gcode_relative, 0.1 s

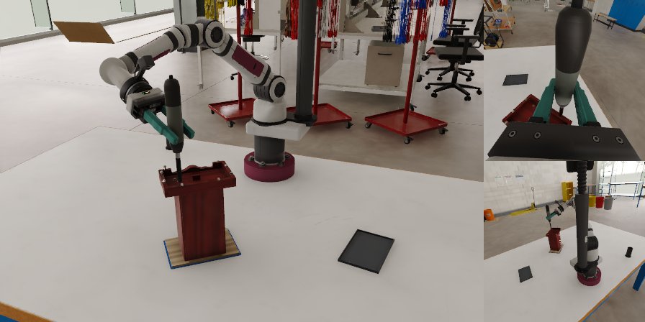R 544 5 326, 31 86 -41, 94 -34 0, 32. Camera 1274 463 649, -83 -37 -41, -40 92 -2

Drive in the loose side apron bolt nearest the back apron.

G91 G1 X2.1 Y-8.7 Z1.8 A0.0 B0.0 C0.0 S0.1
